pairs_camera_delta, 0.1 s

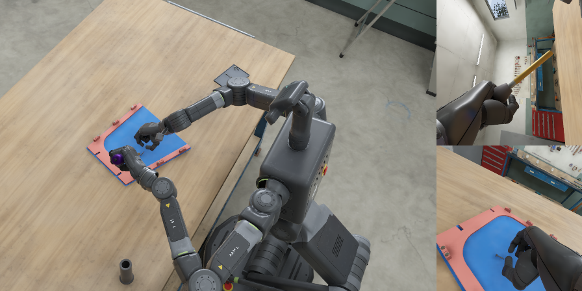R -288 9 1943, -25 72 65, -87 -47 18, 0, tips 17 36 106, 19 58 108, 6 43 74, -10 40 66, -22 39 60. L -347 46 1542, -96 7 26, 5 99 -11, 0, tips 36 -63 103, 20 -36 71, 6 -34 70, -9 -30 66, -21 -29 65. Base. Camera 1631, 12 -58 -80

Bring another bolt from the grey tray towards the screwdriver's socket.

R: position x=-1 y=+1 z=+1 rotation rx=+0.2 ry=+0.0 rz=+0.1 thumb thumb_x=+1 thumb_y=+0 thumb_z=+0 index index_x=+0 index_y=-1 index_z=+0 middle middle_x=+0 middle_y=+1 middle_z=+0 ring ring_x=+0 ring_y=+1 ring_z=+0 little little_x=+0 little_y=+0 little_z=+0 | L: position x=-2 y=+2 z=-3 rotation rx=+0.0 ry=+0.1 rz=-0.2 thumb thumb_x=-1 thumb_y=-1 thumb_z=-1 index index_x=+1 index_y=-9 index_z=-12 middle middle_x=+0 middle_y=-11 middle_z=-14 ring ring_x=-1 ring_y=-13 ring_z=-12 little little_x=+0 little_y=-10 little_z=-17 | base forward=+0 left=+0 turn_left=+0.0
